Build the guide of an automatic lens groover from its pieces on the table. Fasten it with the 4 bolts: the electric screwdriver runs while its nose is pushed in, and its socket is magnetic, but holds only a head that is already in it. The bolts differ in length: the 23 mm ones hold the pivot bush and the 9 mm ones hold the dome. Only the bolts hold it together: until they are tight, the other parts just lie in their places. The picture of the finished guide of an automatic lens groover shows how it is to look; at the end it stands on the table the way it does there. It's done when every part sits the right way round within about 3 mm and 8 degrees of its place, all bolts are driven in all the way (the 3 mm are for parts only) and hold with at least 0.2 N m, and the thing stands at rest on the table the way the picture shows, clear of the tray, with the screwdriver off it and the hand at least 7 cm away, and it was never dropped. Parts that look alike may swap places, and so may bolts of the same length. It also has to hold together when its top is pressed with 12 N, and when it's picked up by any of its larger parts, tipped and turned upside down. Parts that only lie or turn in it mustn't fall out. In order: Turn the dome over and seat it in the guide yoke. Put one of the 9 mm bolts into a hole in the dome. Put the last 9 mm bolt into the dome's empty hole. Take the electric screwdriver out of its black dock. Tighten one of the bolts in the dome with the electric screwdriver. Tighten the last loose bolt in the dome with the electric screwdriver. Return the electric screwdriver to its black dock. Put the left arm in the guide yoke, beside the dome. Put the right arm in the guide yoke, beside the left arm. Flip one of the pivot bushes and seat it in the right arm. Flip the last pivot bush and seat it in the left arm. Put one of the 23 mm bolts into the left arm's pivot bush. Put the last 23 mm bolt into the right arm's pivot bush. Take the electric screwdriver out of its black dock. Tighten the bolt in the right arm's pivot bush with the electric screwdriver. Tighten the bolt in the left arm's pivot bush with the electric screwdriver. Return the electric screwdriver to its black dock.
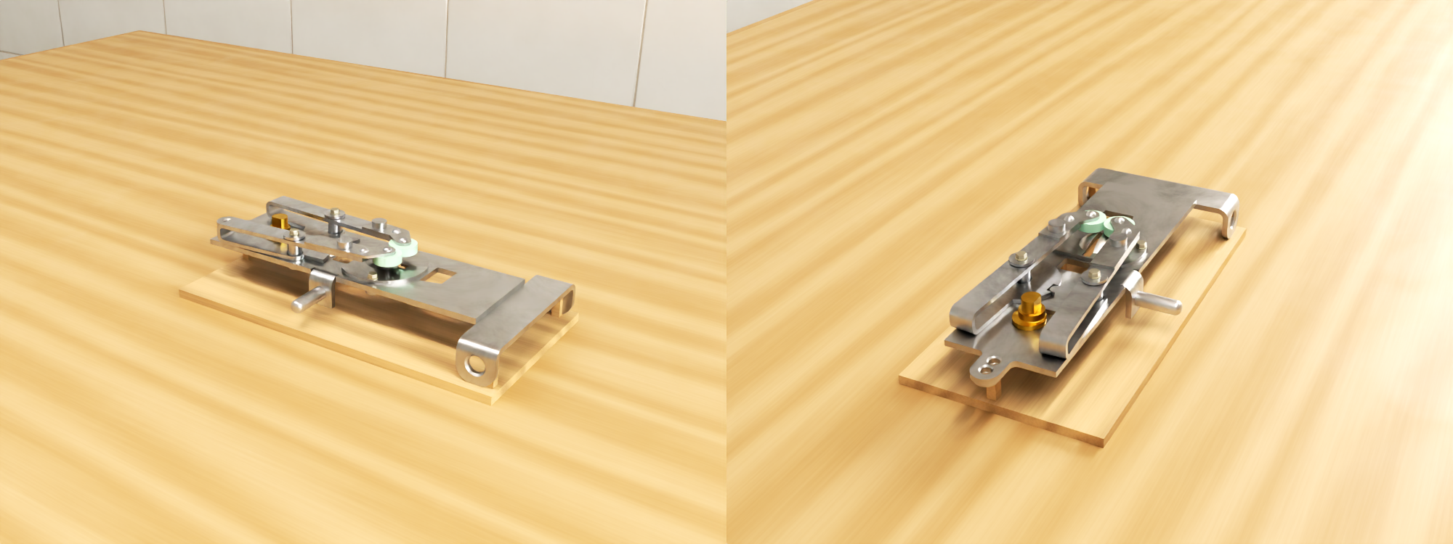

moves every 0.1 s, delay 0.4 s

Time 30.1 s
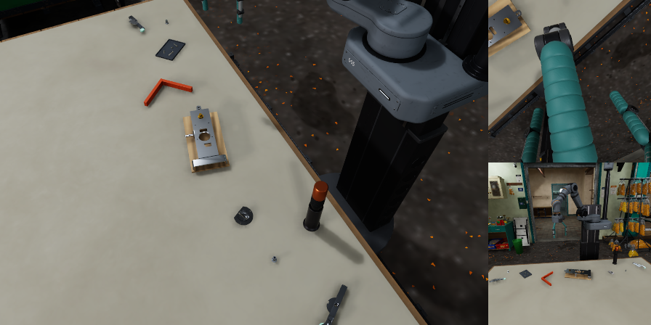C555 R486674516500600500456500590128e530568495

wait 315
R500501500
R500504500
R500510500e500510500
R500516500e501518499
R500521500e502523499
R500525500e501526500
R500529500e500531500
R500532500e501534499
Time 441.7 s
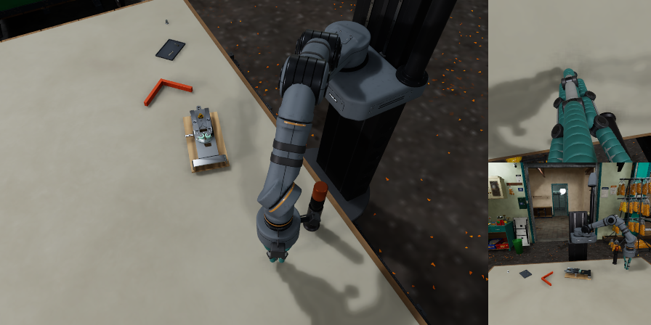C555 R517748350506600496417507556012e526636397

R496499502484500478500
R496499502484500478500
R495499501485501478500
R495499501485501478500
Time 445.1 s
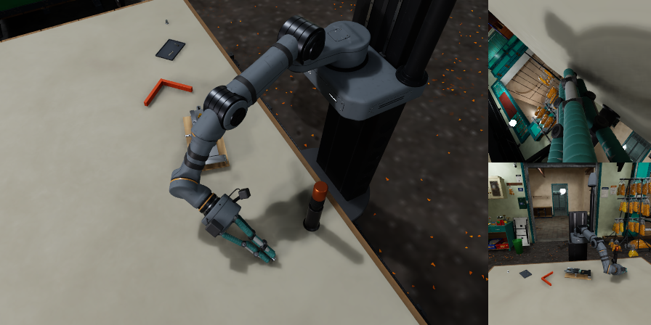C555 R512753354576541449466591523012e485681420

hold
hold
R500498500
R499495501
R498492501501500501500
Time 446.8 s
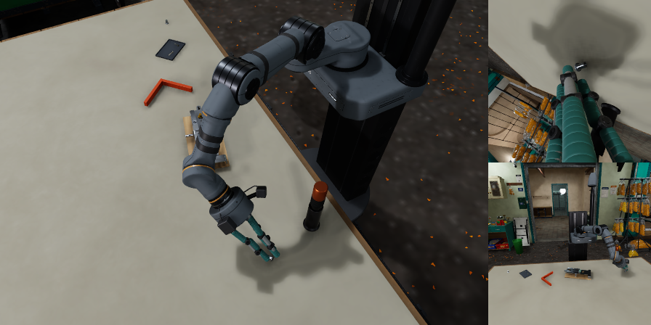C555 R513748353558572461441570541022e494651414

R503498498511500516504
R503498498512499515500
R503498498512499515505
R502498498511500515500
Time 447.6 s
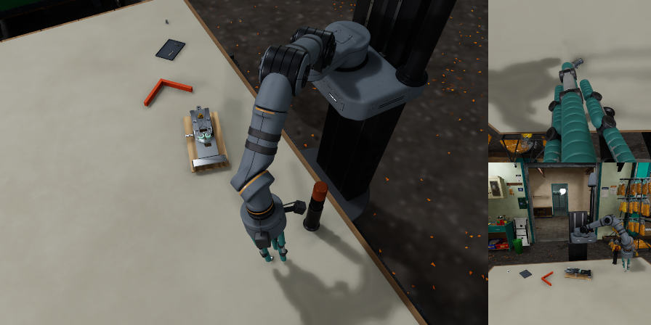C555 R516746351518598489419521555032e519635401

hold
hold
hold
hold
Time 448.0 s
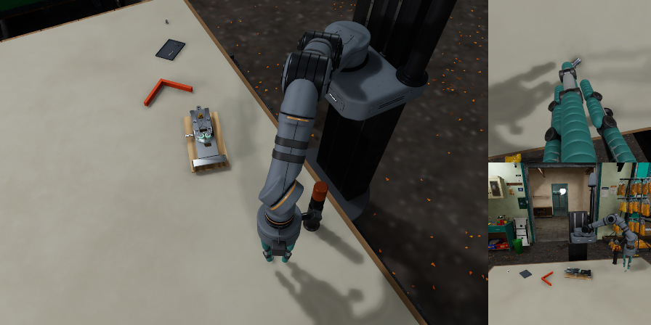C555 R517745351502600499417502556032e528635396

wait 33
R500501500500500501503
R500506500500501501500
R499512500501503500495
R498517499500503500500
R498520499500503500500
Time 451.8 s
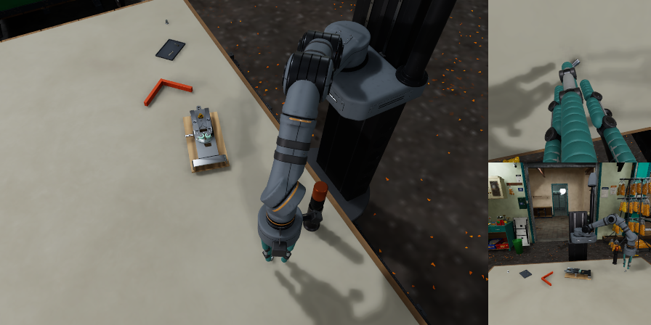C555 R516745351501600500417501556032e529635396

R499516499
R500509499
R500504500
hold
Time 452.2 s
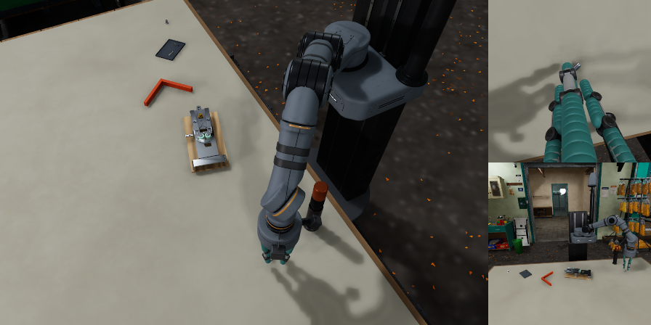C555 R516749351500600500419500558030e528638394

hold
hold
hold
hold
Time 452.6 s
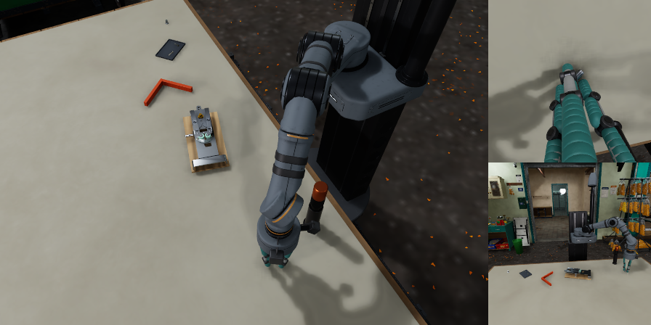C555 R516755350500600500420500560027e528642392

hold
hold
hold
R500500500500500500487
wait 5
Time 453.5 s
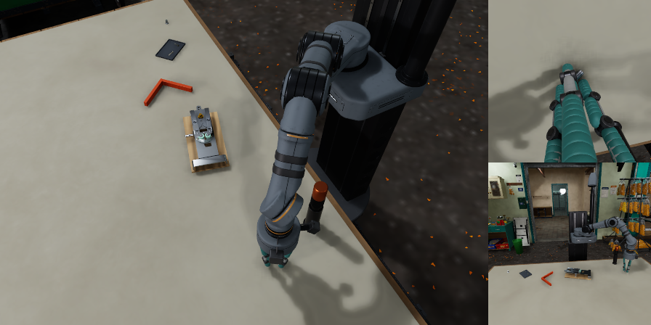C555 R516755350500600500420500560024e528641393

R500500500500500500506
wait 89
R500499500
R500495500
R499490503500501499500
R496485509501501498500
R491484518502502496500
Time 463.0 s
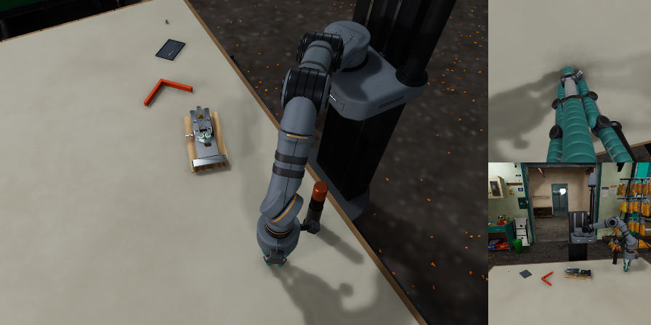C555 R516755350500600500420500560018e528641393

R485488529503503493500
R481492538503504491500
R479495542504505489500
R478497544505505489500
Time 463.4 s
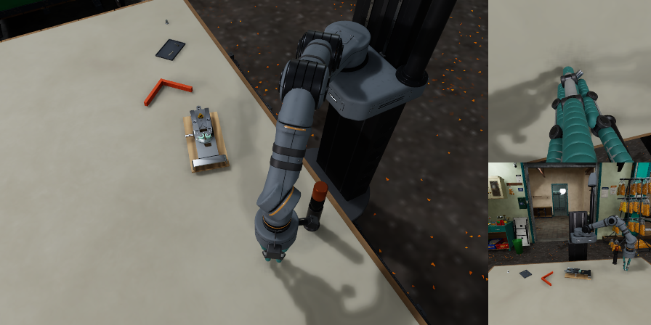C555 R515750353502600501420501561018e527638395

R478497543505505489500
R479496544504506489500
R482495545502507488500
R485495546499507486500
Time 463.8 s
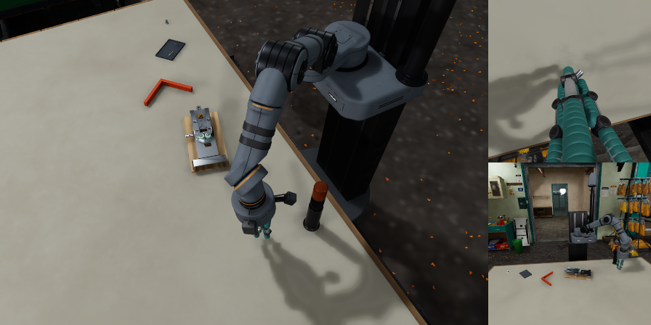C555 R507746367514599504425508565018e516633403

R487494546497508485500
R489493546495509484500
R490493546494510484500
R490493544492511485500
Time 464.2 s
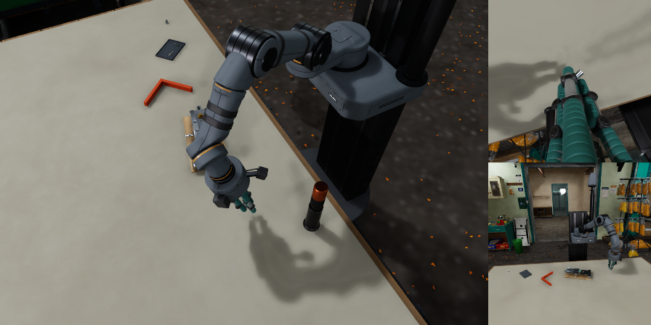C555 R498745386531595507433516572018e501633415

R489492540488512487500
R488491536485513488500
R488490535484514489500
R486490533483515490500
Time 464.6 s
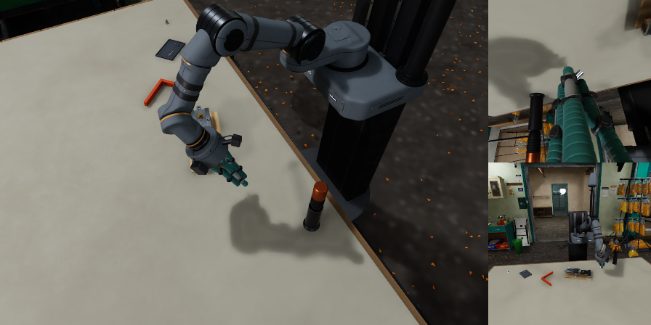C555 R492742409554584492452538579018e485633433

R483489531482517494500
R480488530482517497500
R478487529482517499500
R477489529483518500500
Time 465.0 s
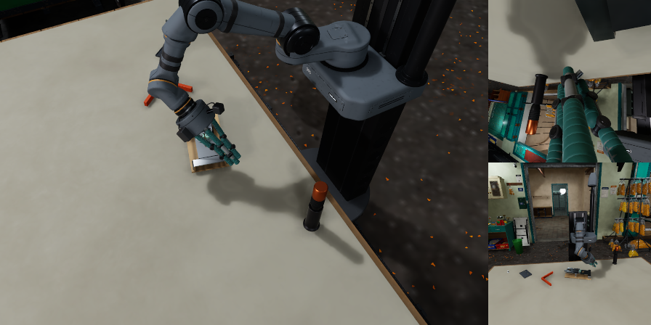C555 R487737425563569463476562575018e472636458

R475492531484519502500
R475494533485519504500
R473496536487519506500
R472497538488520508500
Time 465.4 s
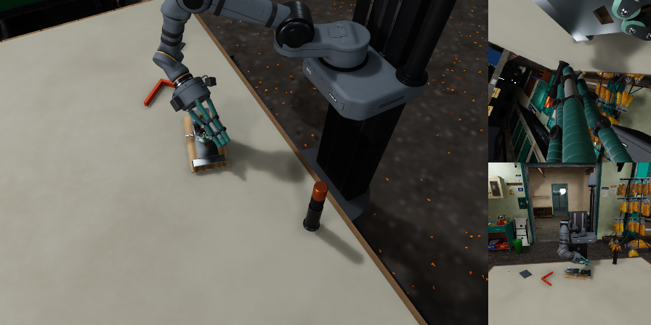C555 R478732438551551431497581558018e465640485

R472498539488520509500
R474499537488519508500
R479504531489515506500
R484510522492511505500
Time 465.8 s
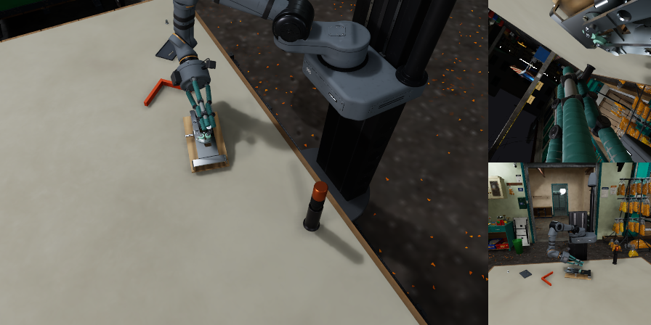C555 R466730453525537410505592539018e466646511

R491517511496506503500
R497520503
R500516500500501500500
R500510500
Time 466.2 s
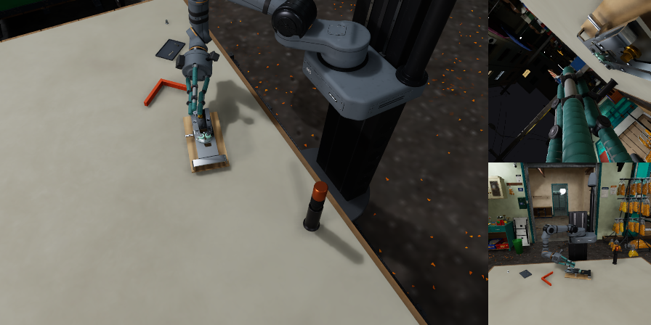C555 R457730467500523403502597523018e470656532

R500505501
hold
hold
hold
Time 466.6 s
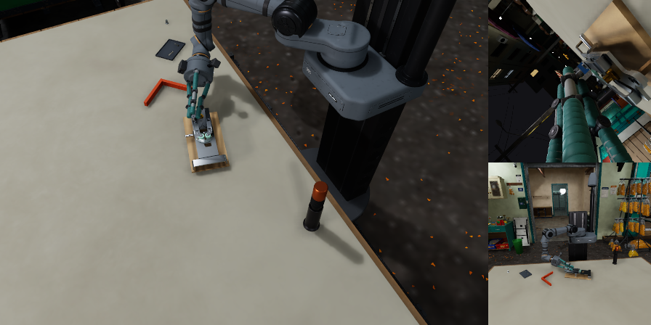C555 R454737470494518402501598518018e471666535

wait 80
R501502500502500500500
R502504500
hold
R500501500501500500500
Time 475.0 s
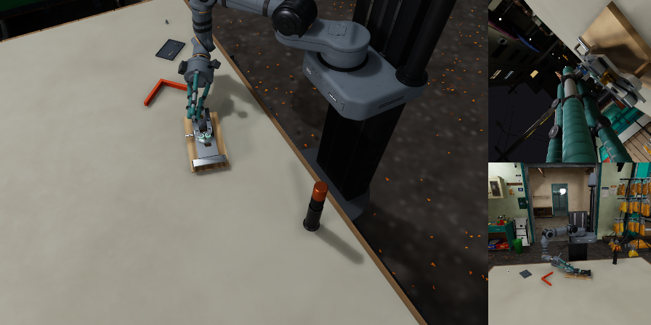C555 R454738470493519402501598519018e471667536

hold
hold
hold
hold
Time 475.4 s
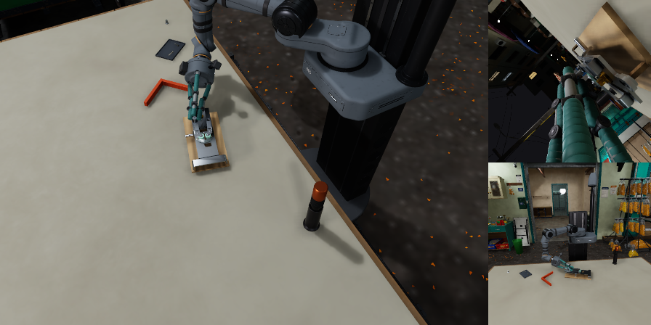C555 R455739470493520402501598520018e471667536

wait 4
R500502500
R500504500
R500506500
R500507501
R500506501
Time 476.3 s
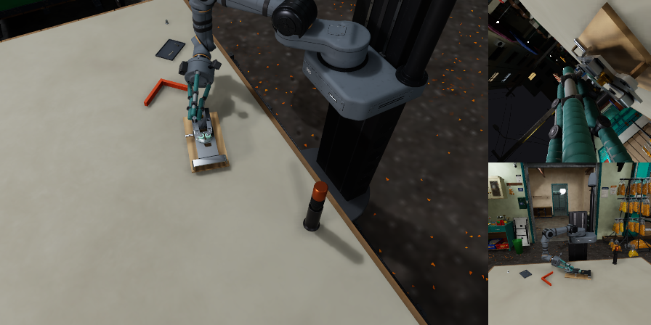C555 R455739470493521402501598521018e471666535

hold
hold
hold
hold
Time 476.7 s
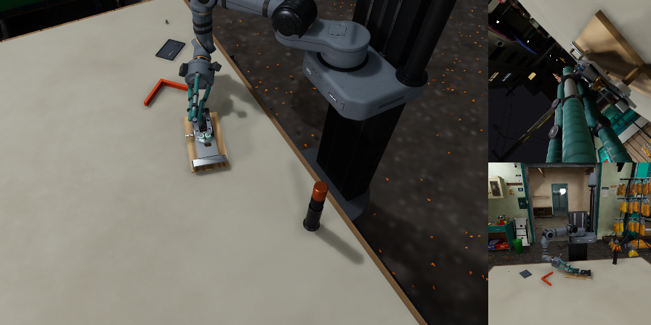C555 R455742470493521402501598521018e471669535

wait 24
R500500499
R500500498
hold
hold
hold
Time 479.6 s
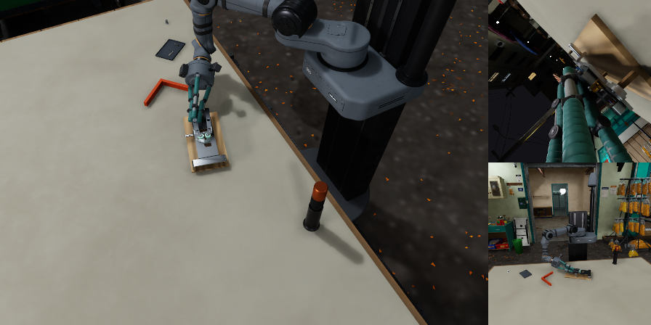C555 R455742470493521402501598521018e471669536

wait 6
R500500500500500500515
R500500500500500500505
hold
hold
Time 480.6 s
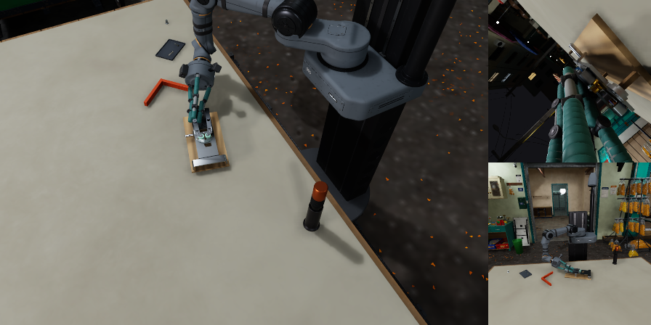C555 R455742469493521402501598521018e471669535

hold
R500499501
R500497503
R500494508500500500505
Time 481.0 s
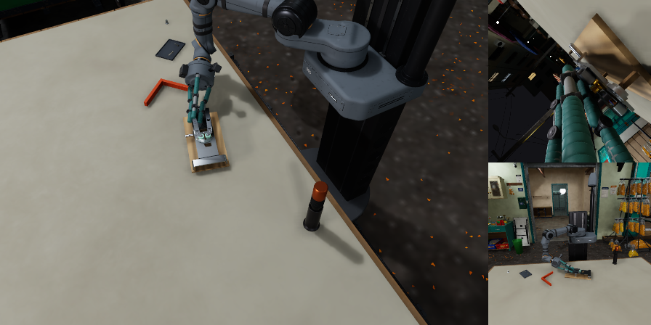C555 R455742469493521402501598521023e471669535

R501491514
R502491516
R502492514
R501495509
hold
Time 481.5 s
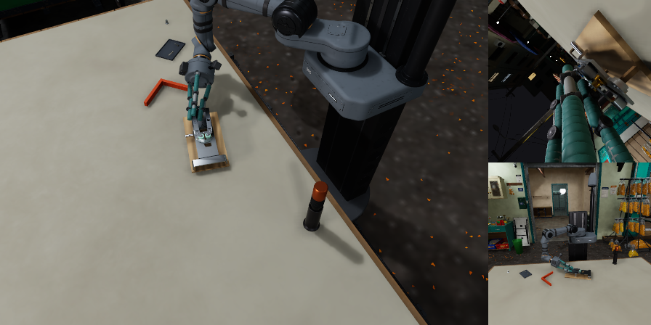C555 R455740472493521403501598521027e471668536

R500500500
hold
hold
hold
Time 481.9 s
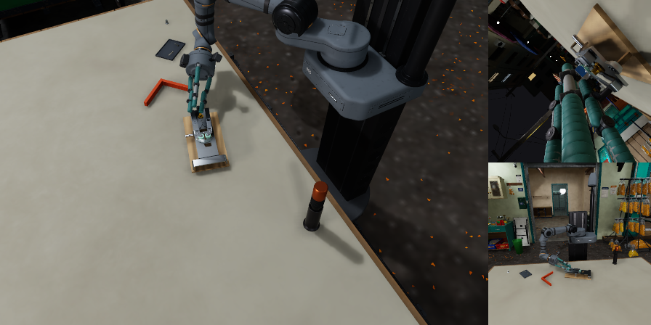C555 R455738477493521403501598521028e473665540

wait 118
R500495500
R500488500
R500483499
R500483500
R500488500
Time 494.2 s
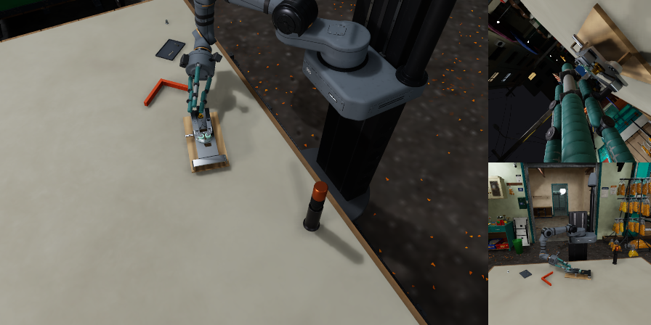C555 R455738477493521402501598521028e473665540

hold
hold
hold
hold
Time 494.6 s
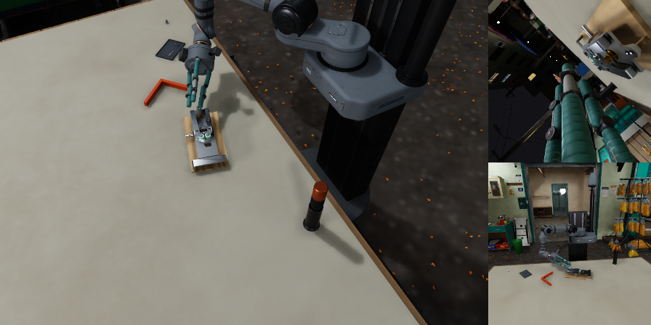C555 R455731477493522403501598522028e474659540

hold
hold
hold
hold
hold
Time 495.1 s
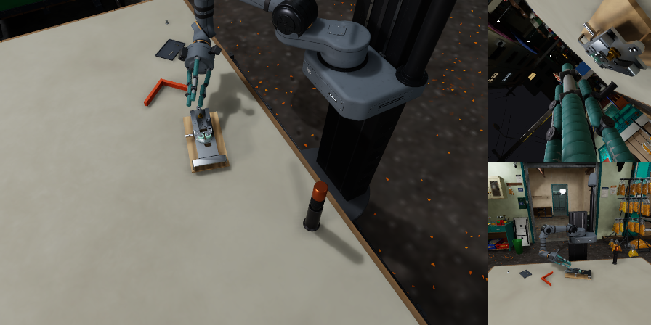C555 R455730477493521402501598521028e474658540

B500497500
B500488500
B500477500
B500465500
B500455500
B500447500
B500441500
B500437500
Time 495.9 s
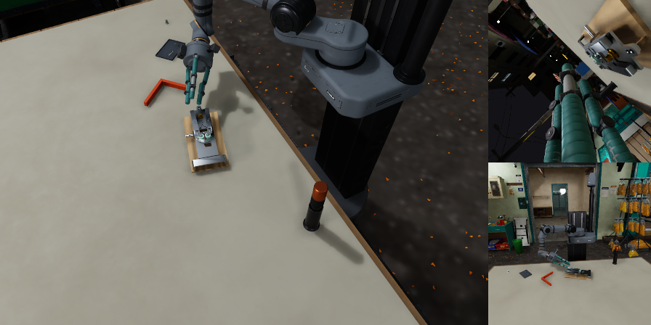C555 R453730481493521403501598521028e472658544

B500435500
B500435500
B500437500
B499442500
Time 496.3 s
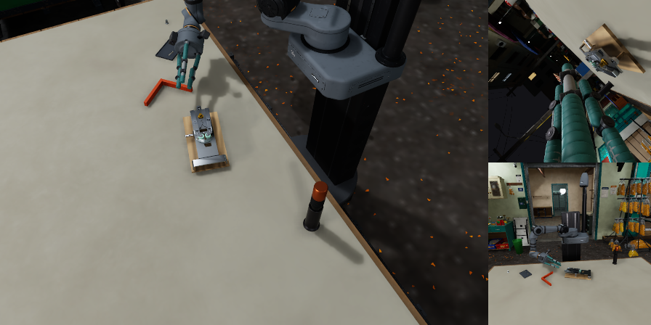C555 R445730498493521403501598521028e462658564

B499448500
B501456500
B501465500
B499476500
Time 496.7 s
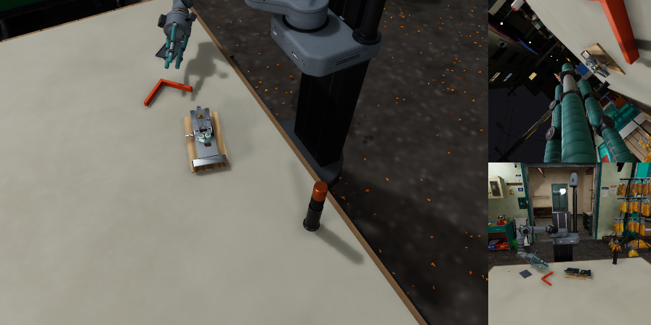C555 R430730527493521402501598521028e449658590

R501499499 B499487500
hold
hold
hold
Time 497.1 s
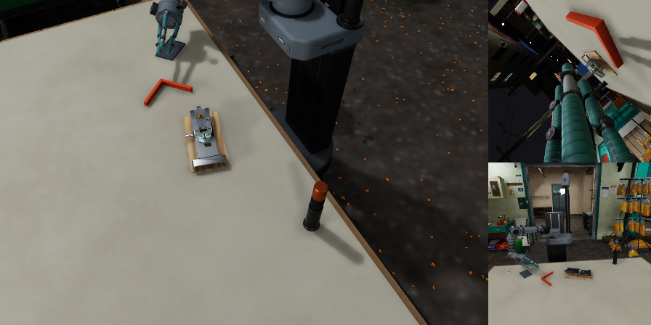C555 R421730545493521402501598521028e440658608

hold
hold
hold
hold
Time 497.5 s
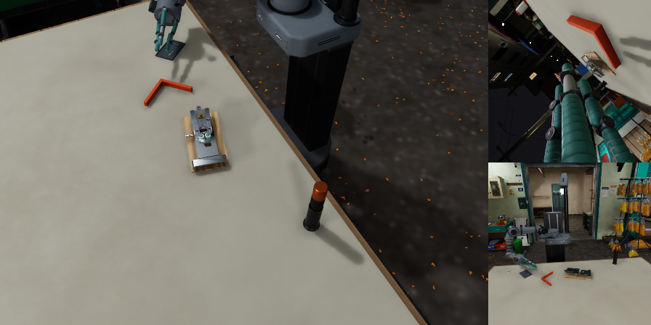C555 R420730547493521402501598521028e439658610

hold
hold
hold
R500500501
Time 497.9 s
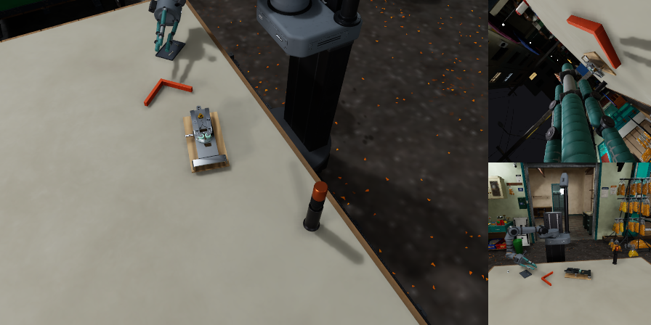C555 R420730548493521402501598521028e439658611

R499501507504500500500
R498503515508500499500
R497506528515500499500
R495509540522500499500
R495509547525500498500
R495510550527500497500
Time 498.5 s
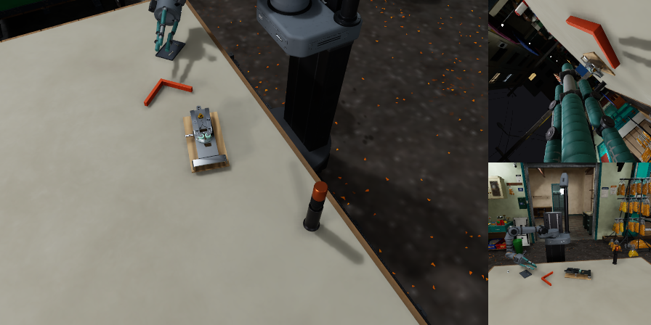C555 R420730549493523403501597523028e439657611

R495511552528500498500
R494511552528500498504
R494510552528500498500
R493509553529499498500
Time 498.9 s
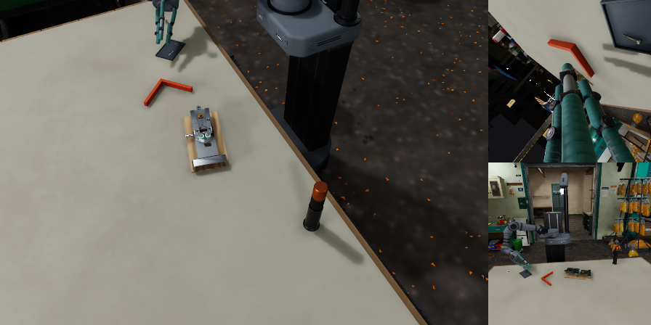C555 R418734565494550414503587550028e444644612

R493509553529499497497
R493509554528500497500
R493508551527500498500
R494508548526500498500
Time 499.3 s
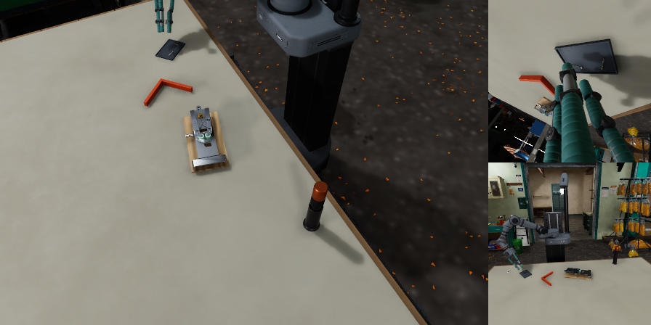C555 R416738587496581441506559580033e449633609

R495506537521500499500
R496504525514500499500
R499502512508499499500
R500501504
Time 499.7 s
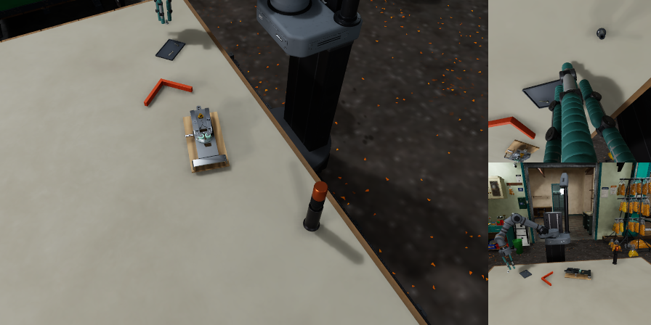C555 R413742610499597478507522597030e449628603

R500500500501500500500
hold
hold
hold
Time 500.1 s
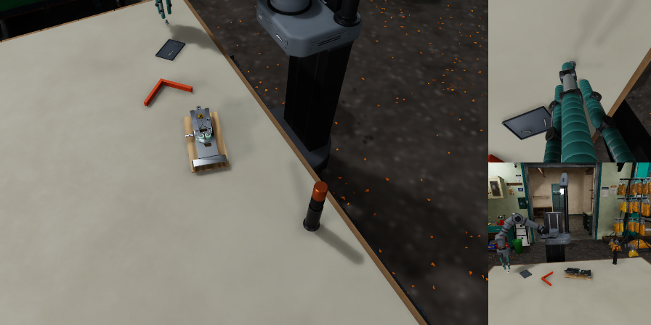C555 R411743622500600498507502600030e447629599

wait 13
R500504500500500500496
R500510500
R500516500500500500492
R499519500
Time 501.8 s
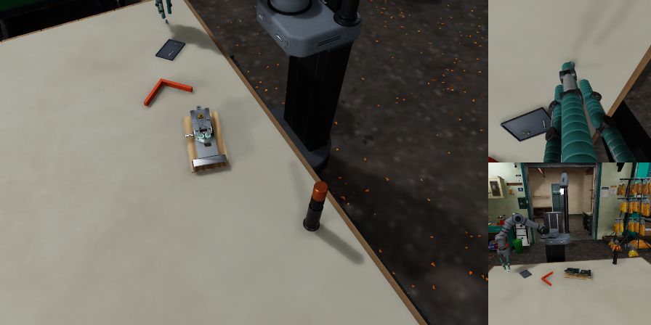C555 R411743622500600500507500600030e447629599

R500518500
R500512501
R500506501
hold
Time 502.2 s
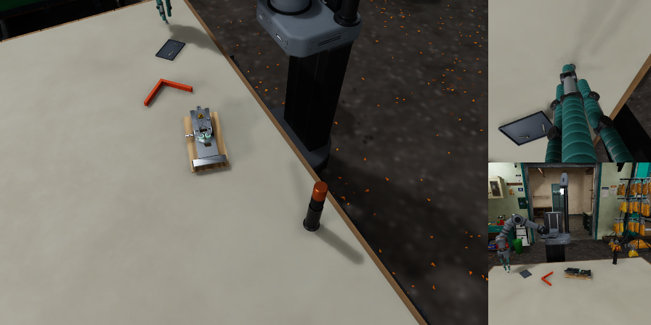C555 R411747622500600500507500600021e446631600

hold
R500500500500500500487
hold
hold
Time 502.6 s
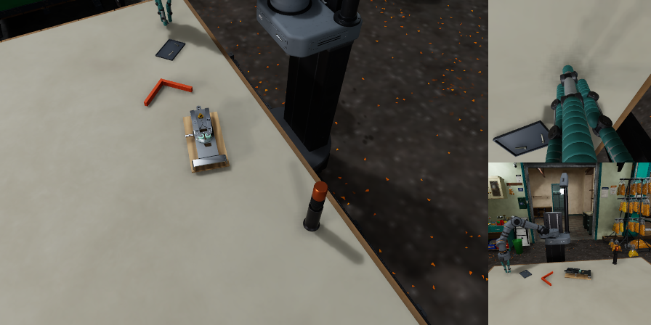C555 R411753622500600500507500600021e444635601

hold
hold
hold
R500500500500500500504
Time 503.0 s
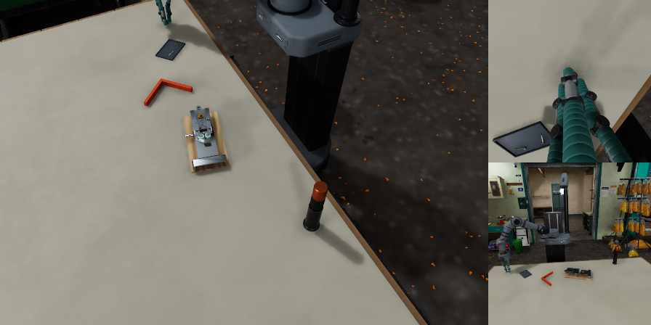C555 R411753622500600500507500600012e444635601

hold
hold
hold
hold
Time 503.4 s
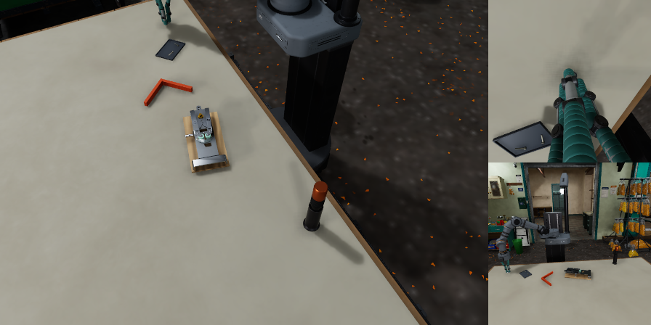C555 R411753622500600500507500600011e444635601

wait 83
R500499499
R501495499
R501490498499500500500
R500485490495500500500
R499484479490500500500
R499487465484500501500
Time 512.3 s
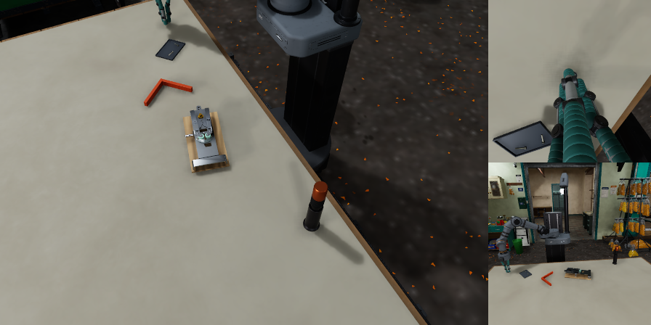C555 R411753622500600500507500600011e444635601

R499491455478500502500
R499493449475500502500
R499494447474500502500
R499495446474500502500
